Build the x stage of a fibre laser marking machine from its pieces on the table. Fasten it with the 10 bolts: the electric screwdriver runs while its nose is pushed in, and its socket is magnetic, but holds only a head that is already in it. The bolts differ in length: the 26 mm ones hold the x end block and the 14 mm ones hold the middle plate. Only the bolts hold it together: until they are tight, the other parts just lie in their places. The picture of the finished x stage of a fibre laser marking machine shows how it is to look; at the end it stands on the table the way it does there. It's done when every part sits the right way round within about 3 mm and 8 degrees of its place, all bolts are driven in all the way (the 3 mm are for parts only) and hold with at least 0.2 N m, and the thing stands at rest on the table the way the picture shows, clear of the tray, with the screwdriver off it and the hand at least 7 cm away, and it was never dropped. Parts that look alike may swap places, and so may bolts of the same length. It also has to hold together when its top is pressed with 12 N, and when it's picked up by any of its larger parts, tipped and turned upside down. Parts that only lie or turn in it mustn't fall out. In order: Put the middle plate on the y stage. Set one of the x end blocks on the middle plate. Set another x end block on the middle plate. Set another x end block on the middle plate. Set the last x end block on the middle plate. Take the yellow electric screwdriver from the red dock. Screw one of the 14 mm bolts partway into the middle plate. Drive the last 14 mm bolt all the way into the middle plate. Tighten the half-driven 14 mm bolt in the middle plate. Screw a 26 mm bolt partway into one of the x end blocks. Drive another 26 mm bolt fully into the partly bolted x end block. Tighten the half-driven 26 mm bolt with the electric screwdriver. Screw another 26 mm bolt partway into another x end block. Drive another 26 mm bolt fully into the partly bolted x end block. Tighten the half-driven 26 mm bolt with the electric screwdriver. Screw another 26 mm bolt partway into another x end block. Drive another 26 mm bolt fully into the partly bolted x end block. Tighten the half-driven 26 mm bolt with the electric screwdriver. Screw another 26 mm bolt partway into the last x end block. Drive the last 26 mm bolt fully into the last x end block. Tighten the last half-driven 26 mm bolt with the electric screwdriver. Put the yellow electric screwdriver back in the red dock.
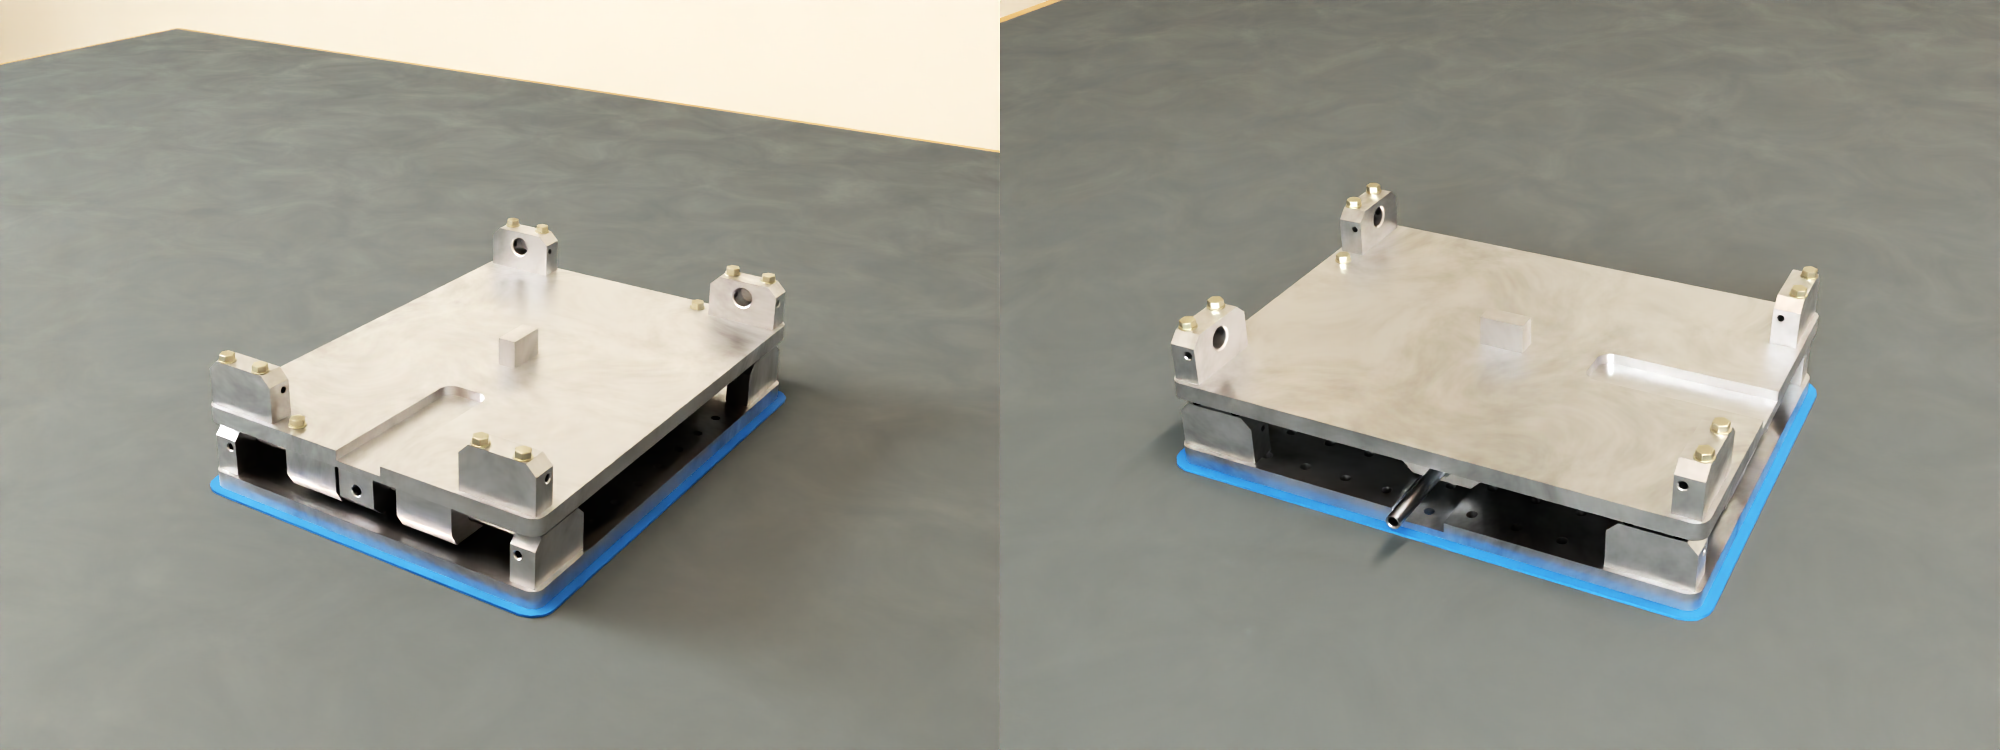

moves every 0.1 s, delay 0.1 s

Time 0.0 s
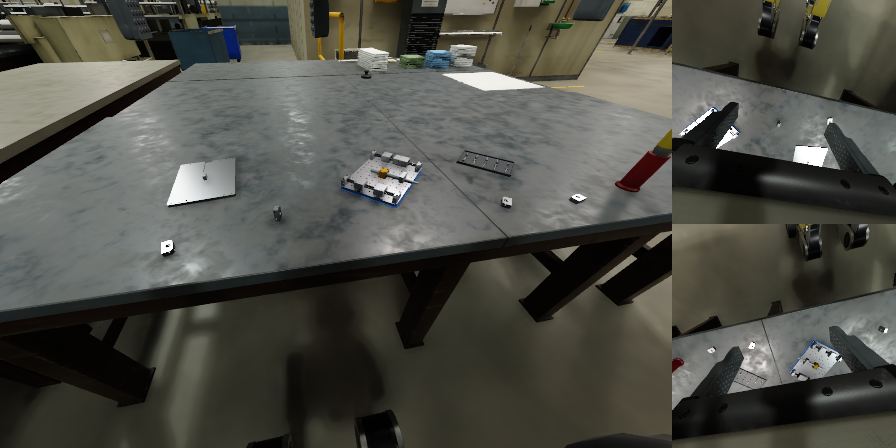C544 R566503315500600500402500482110e601478260 L482505302500600500402500482110e425483273 E490542

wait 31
R500497500 L500497500
R500490500e500490500 L500490500e500490500
R500482500e501481500 L500482500e499481500
R500477500e501475500 L500477500e499475500
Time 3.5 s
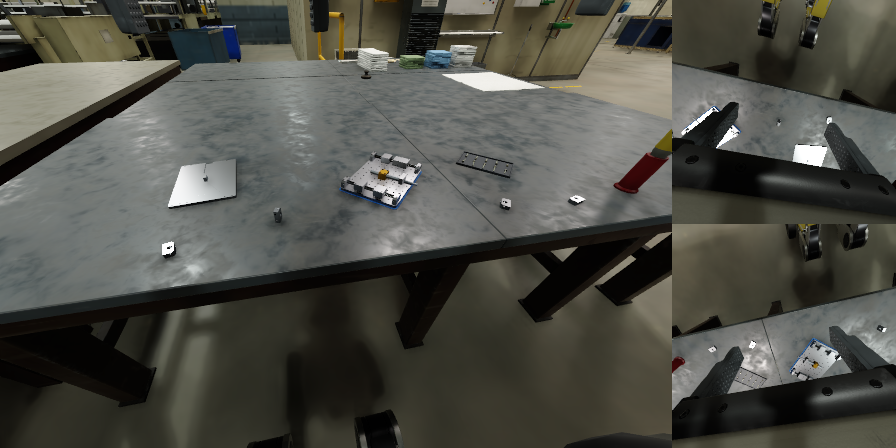C544 R566502315500600500402500482110e601478260 L482504301500600500402500482110e425483273 E490542

R500474500e501473500 L500474500e499473501
R500470500e501469500 L500470500e499470501
R500469500e502467500 L500469500e498468502
R500472500e504467501 L500472500e497468503
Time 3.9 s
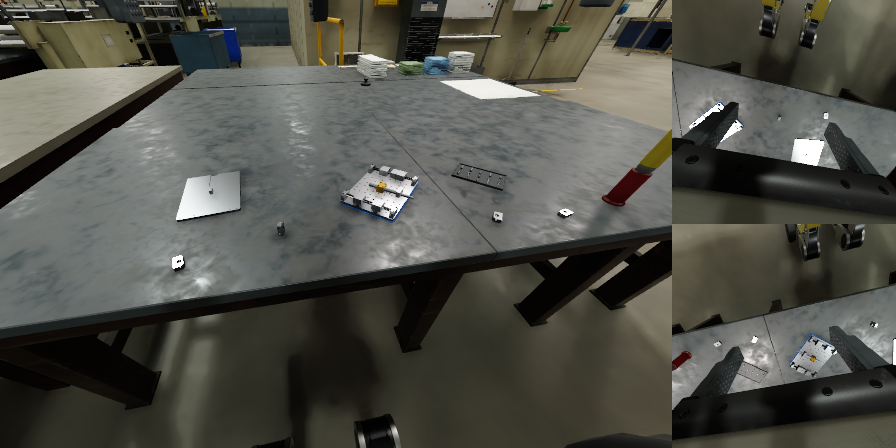C544 R566500315500600500402500482110e600477260 L482502301500600500402500482110e426482272 E490542

R500476500e507470501 L501476500e495470505
R500482500e508475501 L501482500e495476506
R500489500e508482501 L500489500e494483506
L500496501
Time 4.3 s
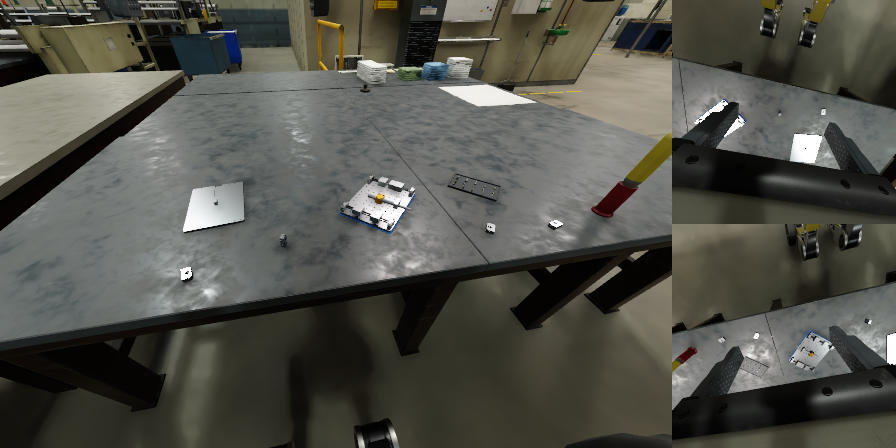C544 R566501315500600500402500482110e601478260 L482504301500600500402500482110e425483273 E490542

hold
hold
hold
hold
hold
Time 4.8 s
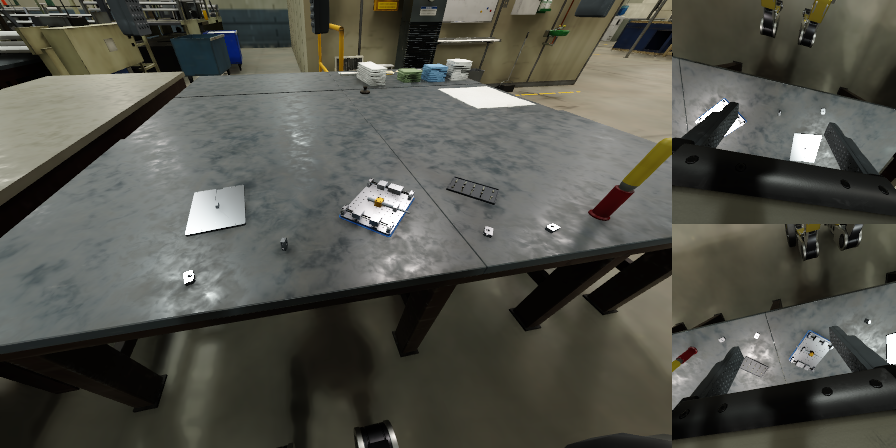C544 R566502315500600500402500482110e601478260 L482504302500600500402500482110e425483273 E490542

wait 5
B500500499
R502500499 L501500500 B500500492
R506500496500502500500 L505500501500502500500 B500500481
R512500492500504500500 L511500502500504500500 B500500470
R516500489500504500500 L514500502500505500500 B500500459
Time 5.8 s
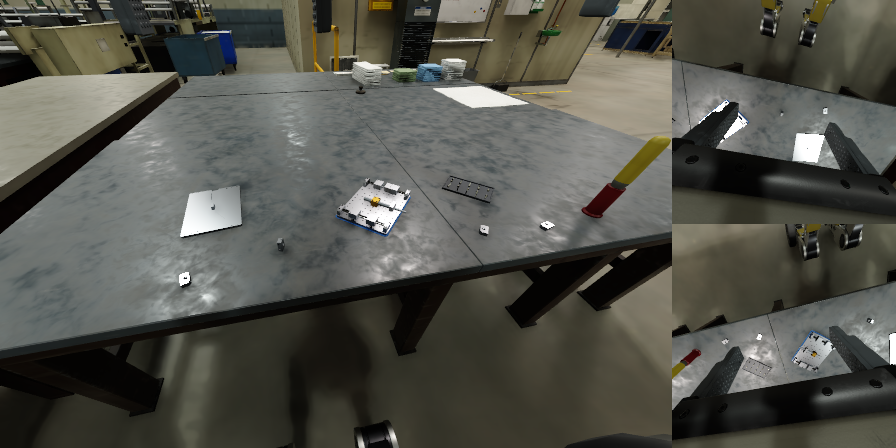C544 R568502314500600500401500484110e604479257 L484504302500600500401500484110e428483275 E490542

R516500488500504500500 L514500502500505500500 B500500449
R514500489500505500500e510504489 L514500502500504500500 B500500441
R513500490500505500500e507501487 L513500502500504500500 B500500434
R512500490500504500500e504500486 L510500501500504500500 B500500428
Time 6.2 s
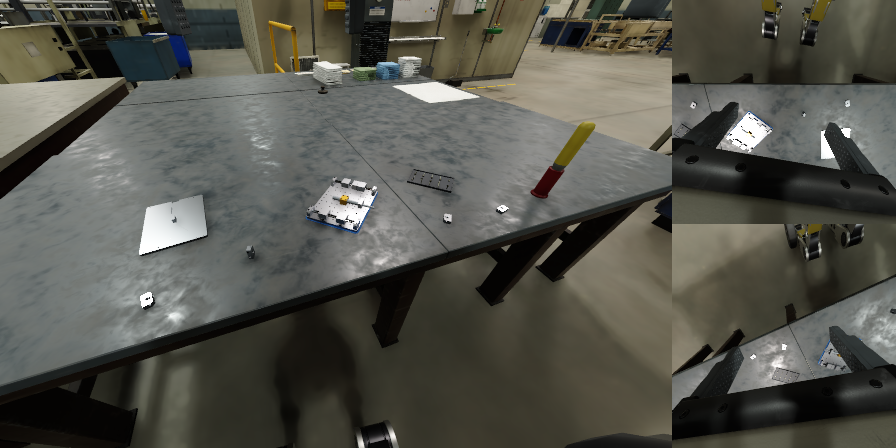C544 R575503309500600500400500491110e608482250 L490505303500600500400500491110e434483277 E490542

R509500492 L508500501500503500500 B500500425
R506499494500502500500e501499492 L506499501501502500500 B500500423
R504500496 L504500500 B500500423
L502500499 B500500425
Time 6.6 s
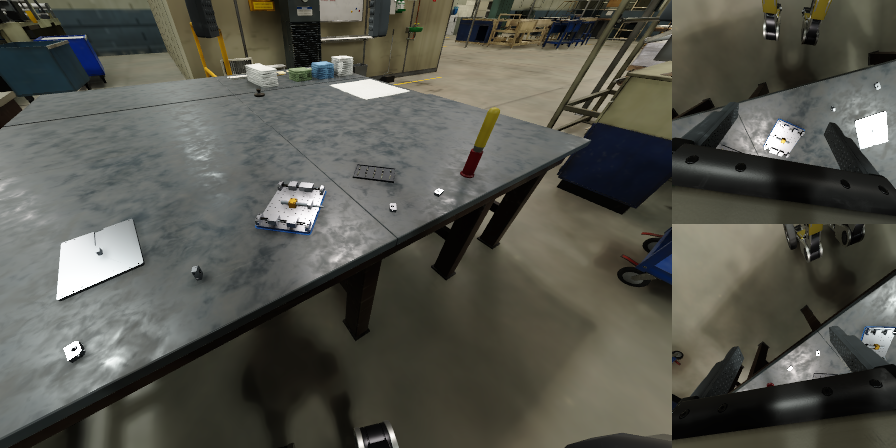C544 R578503306499600500400499495110e609482246 L493505303500600500400500495110e437483277 E490542

R499500501 L500500500 B500500429
R497500504499499499500 L497500500500499500500 B500500434
R494499505499498499500 L494500500500498500500 B500500441
R491499506500497500500e498500510 L491500499500497500500 B500500450
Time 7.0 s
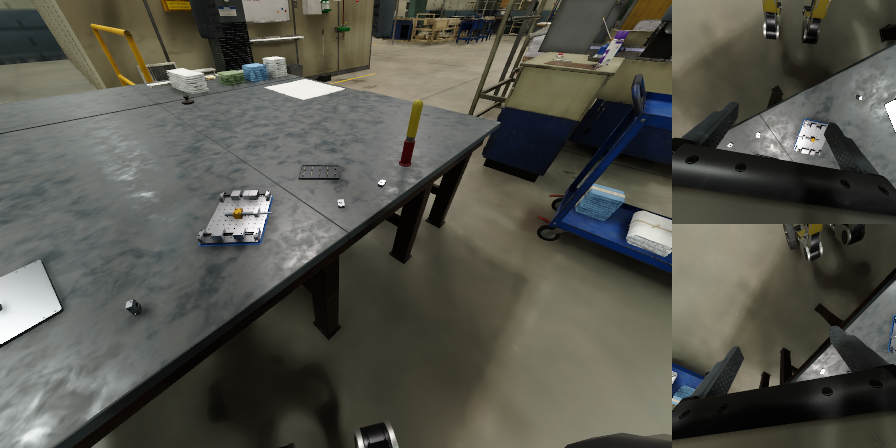C544 R578503307500600499400500494110e608481248 L493505303500600500400500494110e436483277 E490542

R489500508500497500500 L489500499500497500500 B500500460
R488501510500496500500 L488500499500496500500 B500500470
R485500511500496500500e492496512 L487500498500495500500 B500500481
R484499512500495500500 L486500497500495500500
